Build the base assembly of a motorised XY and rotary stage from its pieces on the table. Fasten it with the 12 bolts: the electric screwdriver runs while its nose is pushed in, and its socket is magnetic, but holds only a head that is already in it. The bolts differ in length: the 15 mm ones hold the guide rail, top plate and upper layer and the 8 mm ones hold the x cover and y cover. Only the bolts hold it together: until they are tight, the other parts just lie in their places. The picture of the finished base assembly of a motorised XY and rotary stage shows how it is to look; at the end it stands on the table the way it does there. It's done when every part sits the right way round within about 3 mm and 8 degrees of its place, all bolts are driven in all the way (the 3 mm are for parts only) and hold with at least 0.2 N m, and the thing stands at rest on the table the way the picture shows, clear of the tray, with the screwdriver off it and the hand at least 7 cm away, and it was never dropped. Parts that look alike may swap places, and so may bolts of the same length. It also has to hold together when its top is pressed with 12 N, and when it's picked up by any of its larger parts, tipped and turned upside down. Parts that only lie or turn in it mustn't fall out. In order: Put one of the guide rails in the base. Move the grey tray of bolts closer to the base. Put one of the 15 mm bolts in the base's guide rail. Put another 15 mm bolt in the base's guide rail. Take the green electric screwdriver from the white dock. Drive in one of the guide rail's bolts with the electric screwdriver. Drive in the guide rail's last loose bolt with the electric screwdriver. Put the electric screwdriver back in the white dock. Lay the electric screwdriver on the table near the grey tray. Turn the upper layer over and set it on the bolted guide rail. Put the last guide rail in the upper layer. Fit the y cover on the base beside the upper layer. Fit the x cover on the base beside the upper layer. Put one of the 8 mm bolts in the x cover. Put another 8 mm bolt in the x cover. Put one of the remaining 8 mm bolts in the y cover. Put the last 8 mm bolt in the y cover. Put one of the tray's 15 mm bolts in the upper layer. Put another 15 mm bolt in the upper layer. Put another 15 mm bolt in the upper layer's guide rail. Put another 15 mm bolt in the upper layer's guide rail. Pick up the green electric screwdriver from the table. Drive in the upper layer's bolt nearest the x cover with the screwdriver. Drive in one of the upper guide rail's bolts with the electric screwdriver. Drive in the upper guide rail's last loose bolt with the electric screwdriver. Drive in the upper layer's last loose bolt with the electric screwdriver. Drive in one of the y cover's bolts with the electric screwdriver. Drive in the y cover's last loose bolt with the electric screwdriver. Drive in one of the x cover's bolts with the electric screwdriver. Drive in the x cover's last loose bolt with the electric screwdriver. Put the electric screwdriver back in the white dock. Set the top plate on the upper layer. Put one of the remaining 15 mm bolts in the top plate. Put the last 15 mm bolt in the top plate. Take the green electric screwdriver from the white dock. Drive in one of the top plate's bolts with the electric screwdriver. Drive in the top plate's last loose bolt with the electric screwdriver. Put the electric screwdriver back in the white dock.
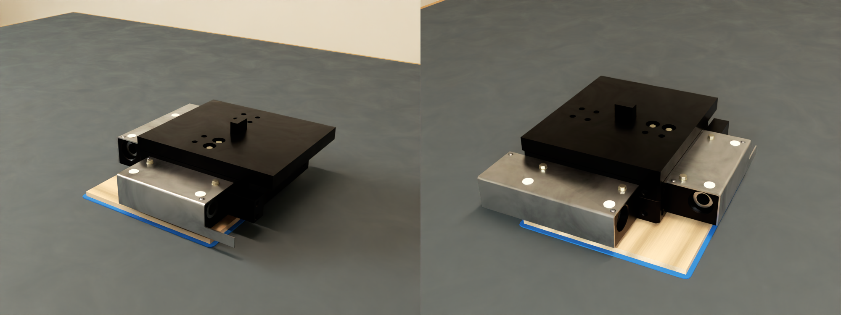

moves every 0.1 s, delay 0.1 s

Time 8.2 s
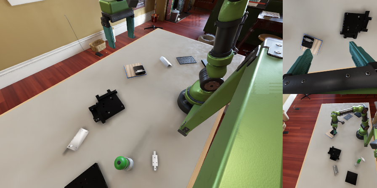C554 R481551353499600501436500424094e556505335

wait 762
R499502499
R496506498500499500500
R492513495500497500500
R488521492500495500500
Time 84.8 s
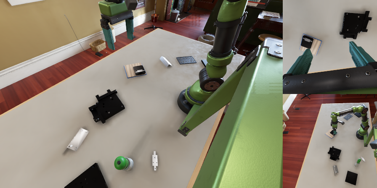C554 R480553352499600501436500423094e556505335

R484528490500493500500
R480533488500492500500
R478535487500492500500
R478537487500492500500
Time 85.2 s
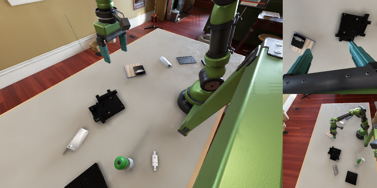C554 R472566347500600501445500416094e550507335

R479537487500492501500
R479536487500492501500
R478535487500491501500
R478535487500491500500
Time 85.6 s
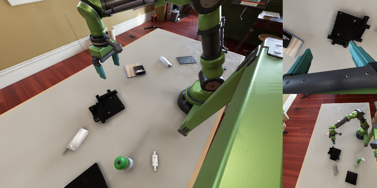C554 R462584341500600501458500409094e538513335

R479535486500492500500
R479536486500492501500
R478536487500492501500
R477536487500492500500
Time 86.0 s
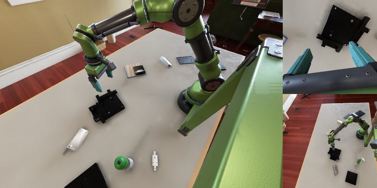C554 R453598336500600501468500405094e530519335

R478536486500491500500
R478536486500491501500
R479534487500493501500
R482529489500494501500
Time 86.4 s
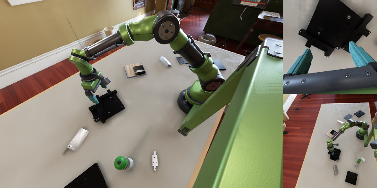C554 R443614329500600501481500402094e518530334

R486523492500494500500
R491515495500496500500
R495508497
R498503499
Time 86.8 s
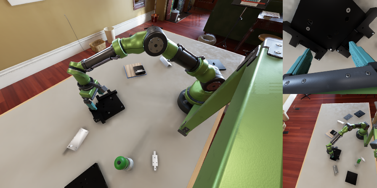C554 R438623326500600501488501401094e511540332

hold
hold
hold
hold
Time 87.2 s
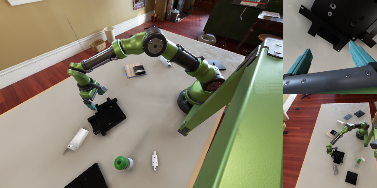C554 R438623326499600501487500401094e511540332

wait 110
R500499498500499500500
R501497495
R502495488
R504496480500499500500
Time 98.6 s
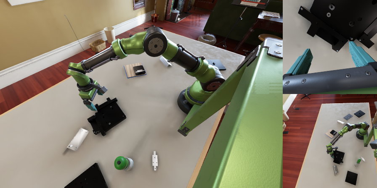C554 R438623325500600501488500401094e511540332

R505497474
R506500472499499500500
R505504476499498500500
R504505484
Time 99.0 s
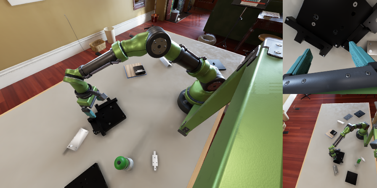C554 R440622313499600500490500401094e512538327

R502504491
R500502496
R500501499
hold
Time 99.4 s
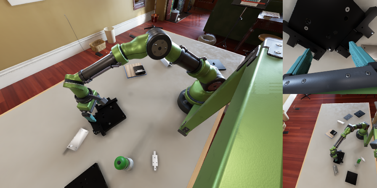C554 R441623310499600500491500400094e512538325

hold
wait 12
R500501500
R500503501
R500504501501500500500
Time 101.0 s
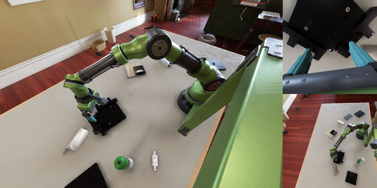C554 R441624310499600500491500400094e512538325

R500505501
R500505500500501500500
R500504500
R499502500500502500500
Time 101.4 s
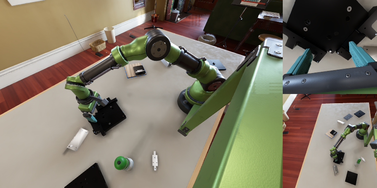C554 R441626310499600500490500401094e512539325

R498501499500503500500
R498501498500504500500
R498501499500504500500
R498501499500503500500
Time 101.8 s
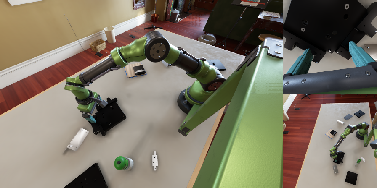C554 R440627310500600500485500401094e511540324

R498500499500502500500
R499501500
R499502500
R500504500
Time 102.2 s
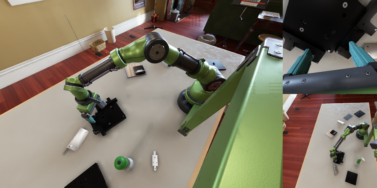C554 R440627310500600500483500401094e511541324

R500505500
R500507500
R501508501500500500500
R501509501
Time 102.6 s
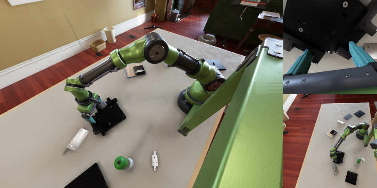C554 R440628310499600500483500401094e511541324

R500507500500500500500
R500504500
R500503500500500500460
R501502500500500500460
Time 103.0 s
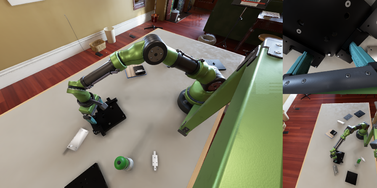C554 R440631310500600501484501401094e510542324

R500500500500500500460
R501500500500500499490
R500500500500500500490
R500500500500500500490
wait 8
Re501499494
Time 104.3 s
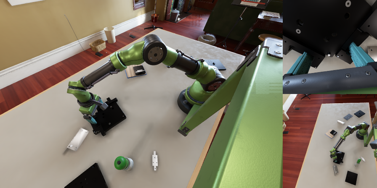C554 R440631310500600500484500401093e510543324

hold
hold
hold
hold
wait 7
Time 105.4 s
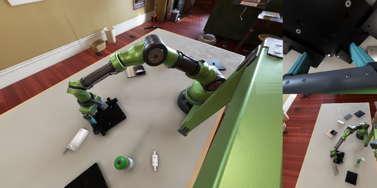C554 R440631310500600500484500401093e510542323

hold
hold
hold
hold
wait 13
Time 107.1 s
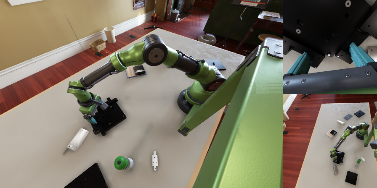C554 R440631310500600500484500401093e510542323

hold
hold
hold
R500499500
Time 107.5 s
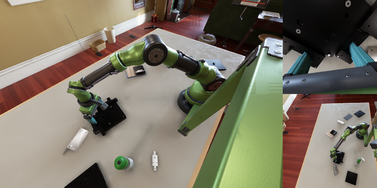C554 R440631310500600500484500401093e510542323

R500497500
R500494501
R502491504
R504488510500501499500
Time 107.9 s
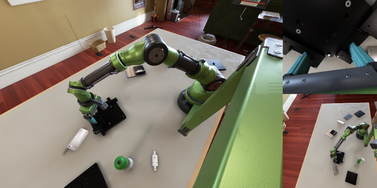C554 R440631310499600501484501401093e510542323

R507484518500502498500
R511485526500503498500
R514489533499503498500
R516492538499504498500
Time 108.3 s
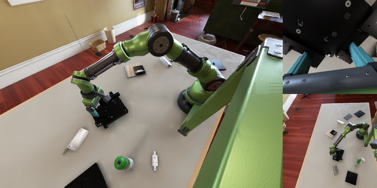C554 R444626319499600501481501402093e514536326

R517493541500505498500
R518494543500505498500
R519495543500504498500
R519495543500504499500
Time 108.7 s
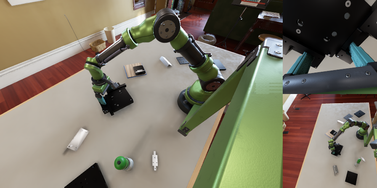C554 R452624340499600501474500403093e520528337

R518494543500505499500
R518494543500505498500
R518494543500504498500
R518495543500504498500
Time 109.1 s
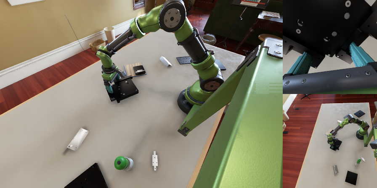C554 R459623357499600501468501405093e524525343

R518495542500505498500
R518495542499505499500
R518494543499505499500
R518494543500504498500
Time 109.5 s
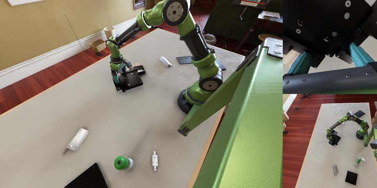C554 R468621379499600501461500408093e530524352

R518494542500504498500
R518495543500505498500
R518496543500505499500
R517497540500504499500
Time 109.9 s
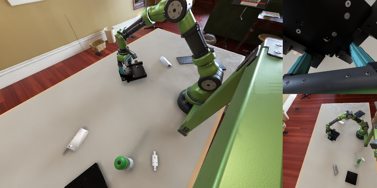C554 R475620395500600501455501411093e532524358

R515499534499503499500
R511502526499503499500
R508506519
R505508512500501498500
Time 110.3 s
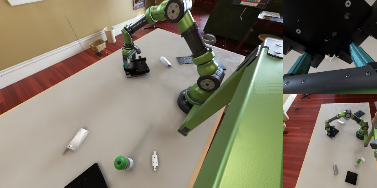C554 R480622409499600501451500413093e534527365

R503508506500501498500
R501506501
R501504499
R501501500
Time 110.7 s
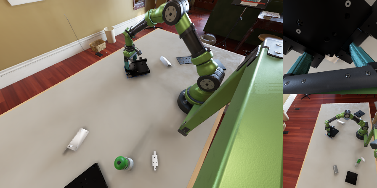C554 R481626412499600502450501413093e533530367

hold
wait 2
R500497499
hold
hold
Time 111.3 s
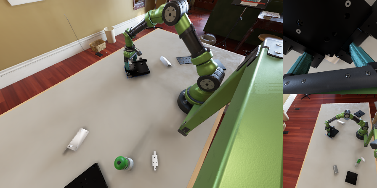C554 R481627412499600502450501413093e533530367

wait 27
R500498500
R499498500498500498500
R499497500
hold
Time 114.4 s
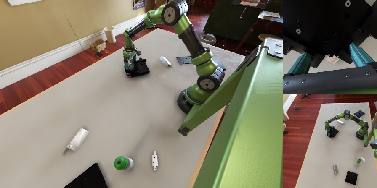C554 R481626412500600501450500413093e532530368

R500498500499500499500
hold
hold
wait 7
R500499500
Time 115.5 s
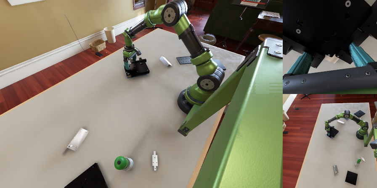C554 R481627412500600500450500413093e532531368

R500501500
R501502499
R501502499
R501502500
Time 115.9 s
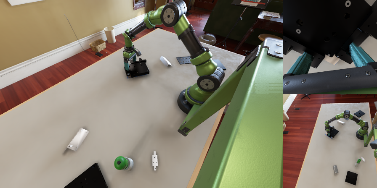C554 R481628412500600500450500413093e532531368

R500501500
R500501499
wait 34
R500503500500500501514
hold
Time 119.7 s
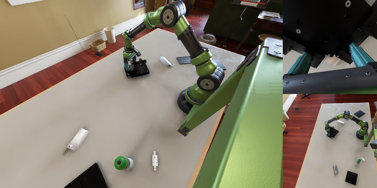C554 R481629412500600500450500413093e531532369

hold
hold
hold
hold
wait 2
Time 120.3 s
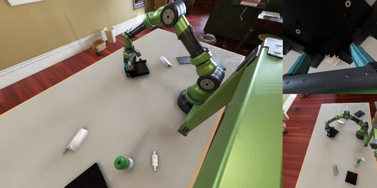C554 R481629412500600500450500413094e531532369

hold
hold
R500500500
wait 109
R500499500
R500498500
R500495500
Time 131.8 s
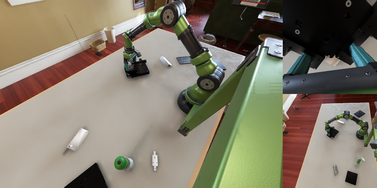C554 R481630412500600500450500413094e531532369

R500493500
R500491500
R500490500
R500488500
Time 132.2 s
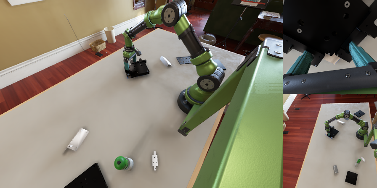C554 R481627412499600500450500413094e532531368

R501487500
R504485500
R507485501500499500500
R516488504500497500500
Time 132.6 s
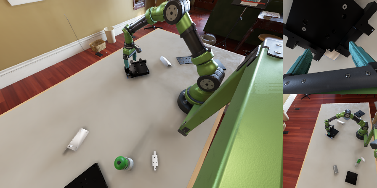C554 R481621412500600500450500413094e534528367

R526491506500496500500
R536495508500495500500
R542498509500493500500
R545500510500493500500
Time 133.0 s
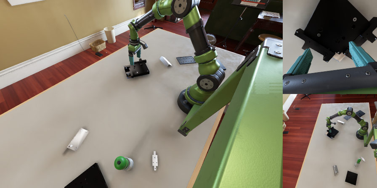C554 R492617414499600500456500410094e541522366

R546502510500493500472
R546503510500493499500
R546503509500493499500
R546502509500493500500
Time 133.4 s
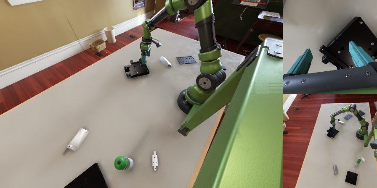C554 R512617419499600500466500406094e551517367

R546502510500493500500
R546503511500493500500
R546503510500493499500
R546504510500493499500
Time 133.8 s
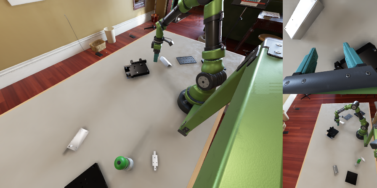C554 R533619423499600501476500403066e561514367

R545505510500493500500
R545505510500493500500
R545504510500493500500
R545504510500493500500
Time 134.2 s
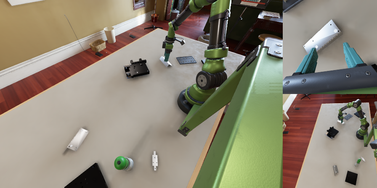C554 R553621428499600500487500401066e569514369

R545505510500493499500
R545506510501493499500
R546506509501493500500
R546506509500493500500
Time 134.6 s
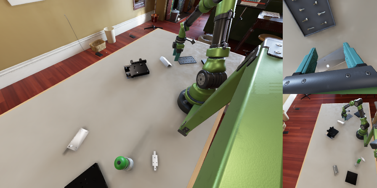C554 R573623432500600501498501400066e577515372

R545507509500493500500e511508511
R541507509500493500500e503509512
R534507508500494500500e502509512
R525506506500496499500
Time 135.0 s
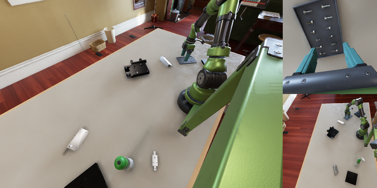C554 R593626436499600500509500400066e582519377

R516504503500498499500e502505506
R508502501
hold
hold
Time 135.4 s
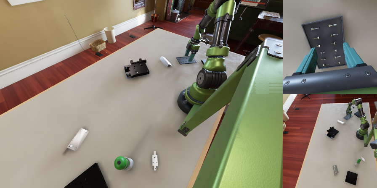C554 R601628438500600500513500401066e584521380

hold
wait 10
R500501501
R500503502
R499505502501499500500
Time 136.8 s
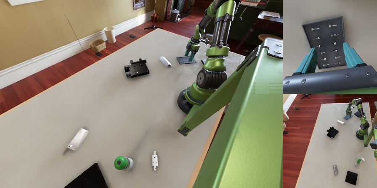C554 R601628438500600500513500401066e583521380

R499507503
R499507503
R499505502
R499503501
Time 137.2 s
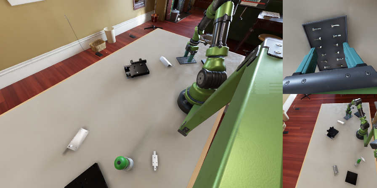C554 R600631439500600501514501401066e584523382

R500502500
R500501500
hold
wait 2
Re505500499
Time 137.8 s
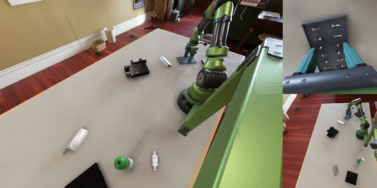C554 R600631439500600501514501401066e584523382

hold
hold
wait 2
R500503500
R500506500
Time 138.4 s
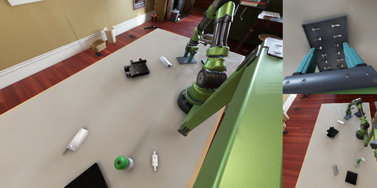C554 R600631439500600501514501401066e585523382

R500506500
hold
hold
hold
